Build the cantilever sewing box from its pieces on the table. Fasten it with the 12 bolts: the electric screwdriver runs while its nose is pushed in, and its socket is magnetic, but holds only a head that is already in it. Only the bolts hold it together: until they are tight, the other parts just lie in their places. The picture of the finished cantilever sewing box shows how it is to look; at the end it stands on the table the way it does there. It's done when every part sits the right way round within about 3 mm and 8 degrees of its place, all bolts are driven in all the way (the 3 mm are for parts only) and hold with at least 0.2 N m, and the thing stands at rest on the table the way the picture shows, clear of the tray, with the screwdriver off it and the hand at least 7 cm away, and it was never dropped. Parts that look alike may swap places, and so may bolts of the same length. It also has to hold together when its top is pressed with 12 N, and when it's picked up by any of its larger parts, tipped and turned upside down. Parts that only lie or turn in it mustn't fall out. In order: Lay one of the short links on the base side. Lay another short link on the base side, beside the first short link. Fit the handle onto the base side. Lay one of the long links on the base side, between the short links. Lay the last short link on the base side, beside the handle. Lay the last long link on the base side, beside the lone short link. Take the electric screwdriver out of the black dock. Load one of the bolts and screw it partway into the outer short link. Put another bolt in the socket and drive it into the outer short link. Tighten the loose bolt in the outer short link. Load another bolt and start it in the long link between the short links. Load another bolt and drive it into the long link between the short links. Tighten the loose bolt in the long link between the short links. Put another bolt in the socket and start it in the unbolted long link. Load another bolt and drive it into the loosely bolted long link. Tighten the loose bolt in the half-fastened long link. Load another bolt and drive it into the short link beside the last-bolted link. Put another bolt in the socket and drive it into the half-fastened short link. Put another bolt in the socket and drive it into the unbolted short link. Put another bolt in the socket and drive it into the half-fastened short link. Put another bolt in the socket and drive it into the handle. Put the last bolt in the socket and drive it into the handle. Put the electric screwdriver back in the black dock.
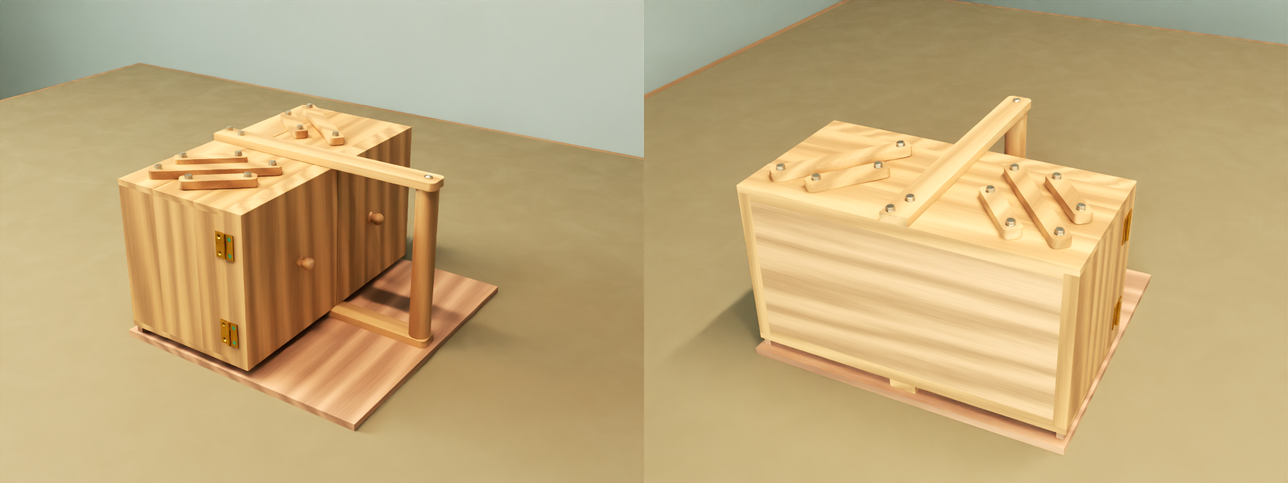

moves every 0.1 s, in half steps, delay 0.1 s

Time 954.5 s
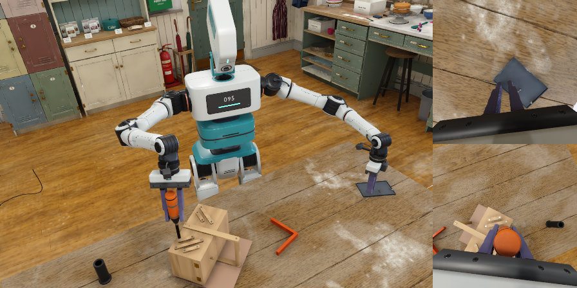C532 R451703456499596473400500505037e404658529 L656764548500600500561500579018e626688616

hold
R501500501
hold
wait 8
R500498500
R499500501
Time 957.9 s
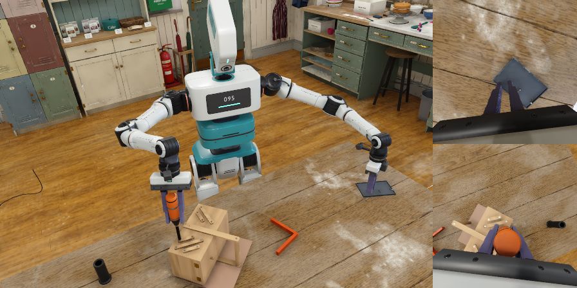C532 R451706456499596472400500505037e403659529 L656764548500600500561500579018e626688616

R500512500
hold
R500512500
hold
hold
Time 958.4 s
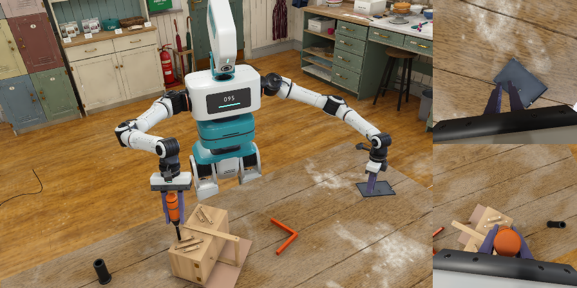C532 R451706457498596472400500505037e403659530 L656764548500600500561500579018e626688616

R500512500
hold
R500512500
hold
R500512500
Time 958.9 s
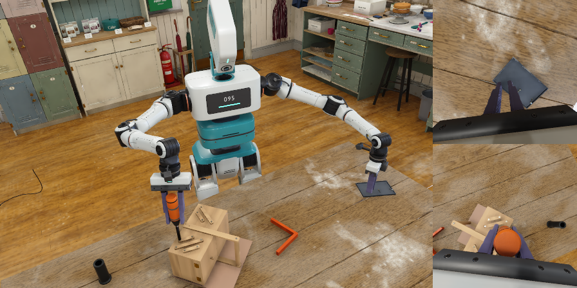C532 R451706457498596472400500505037e403659530 L656764548500600500561500579018e626688616

hold
R500512500
hold
R500512500
hold
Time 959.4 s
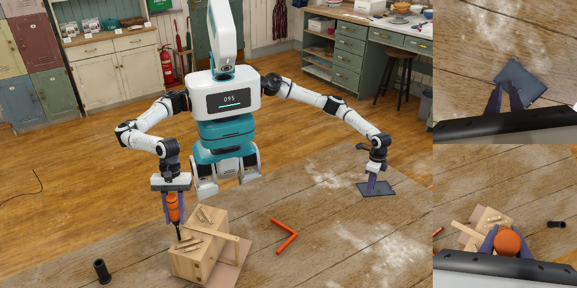C532 R451707457498596472400500505037e403659530 L656764548500600500561500579018e626688616

hold
hold
R500512500
hold
hold
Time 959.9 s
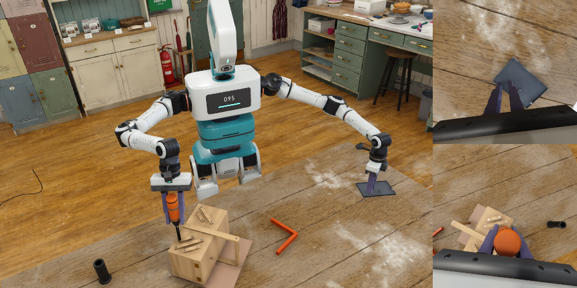C532 R451707457498596472400500505037e403659530 L656764548500600500561500579018e626688616

R500512500
hold
R500514500
hold
hold
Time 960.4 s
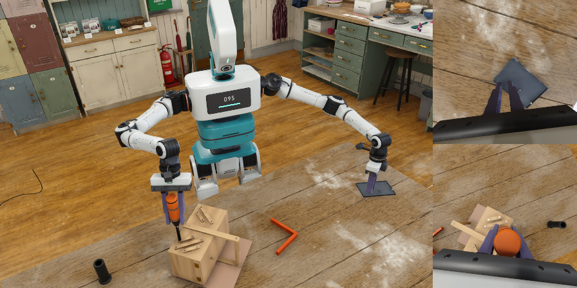C532 R451707457498596472400500505037e403660530 L656764548500600500561500579018e626688616

hold
hold
hold
hold
hold
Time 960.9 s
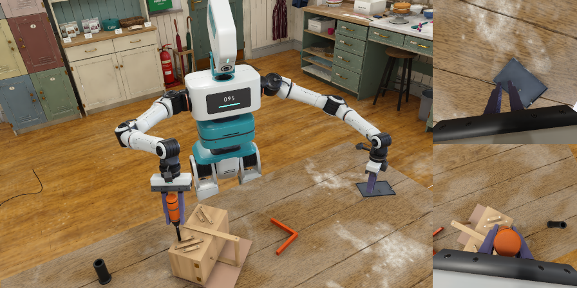C532 R451707457498596472400500505037e403660530 L656764548500600500561500579018e626688616

hold
R500514500
hold
hold
hold
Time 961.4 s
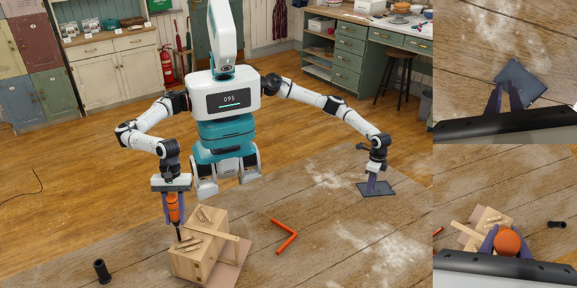C532 R451707457498596472400500505037e403660530 L656764548500600500561500579018e626688616

hold
R500514500
hold
hold
hold
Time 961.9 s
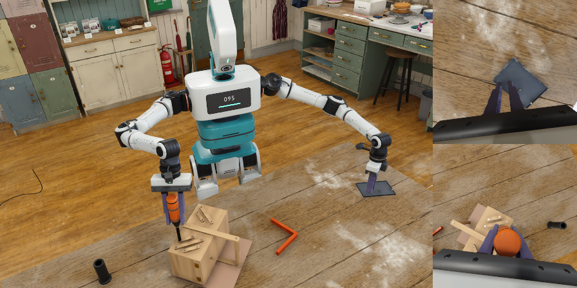C532 R451707457498596472400500504037e403660530 L656764548500600500561500579018e626688616

hold
hold
hold
hold
hold
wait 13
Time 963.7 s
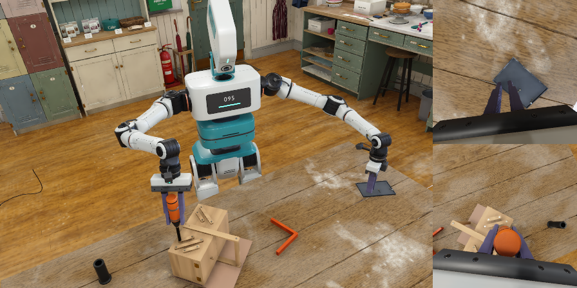C532 R451707457498596472400500505037e403660530 L656764548500600500561500579018e626688616

hold
L501500499500498500500
L501500499500486500500
L501500499500472500500
L504500499500458500500e496510498
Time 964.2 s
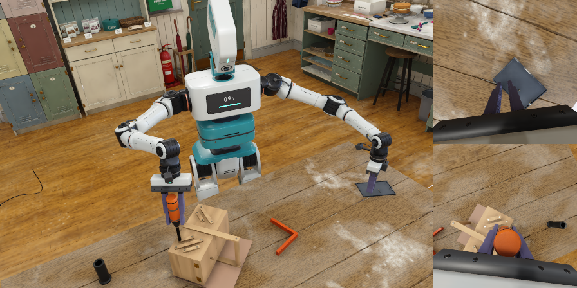C532 R451707457498596472400500505037e403660530 L656764548500600500552500585018e626688616

L504500499500448500500
L504502499500444500500
L504500499500442500500
L504500499500442500500
L504500499500442500500
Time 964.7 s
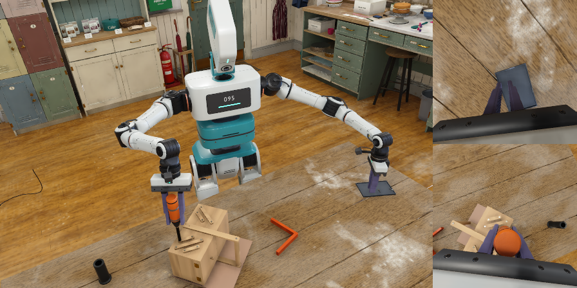C532 R451707457498596472400500505037e403660530 L658764548500600499501501600018e625689615

L504500499500440500500
L504500499501440499500
L506500500501442501500
L506500500500442500500
L504502499500442500500
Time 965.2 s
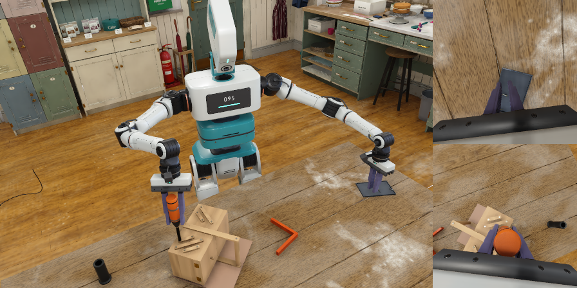C532 R451707457498596472400500505037e403660530 L659764548500600500447500585018e625690614

L504502499500442500500
L504500499500442500500
L504500499500442500500
L504500499500442500500
L504502499500442500500
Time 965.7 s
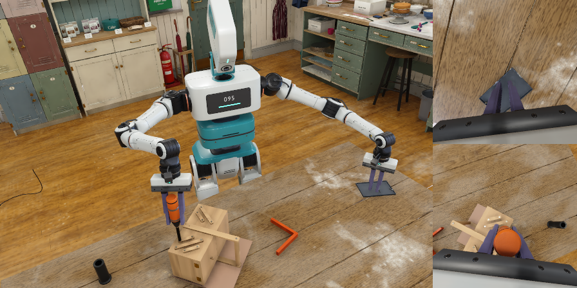C532 R451707457498596472400500505037e403660530 L661764548500600499410500544018e624691614

L504502499501442499500
L506500500501440499500e495510494
L504500499500440500500
L504502502500442500500
L506502500500442500500
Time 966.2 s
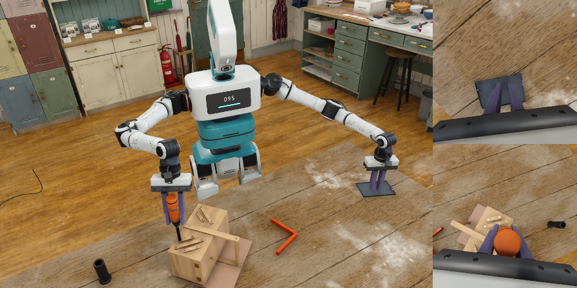C532 R451707457498596472400500505037e403660530 L662764548500600500401500489018e623692612

L504502499500442500500
L503500497500442500500
L504500499500442500500
L504500499500442500500
L504500499501442499500
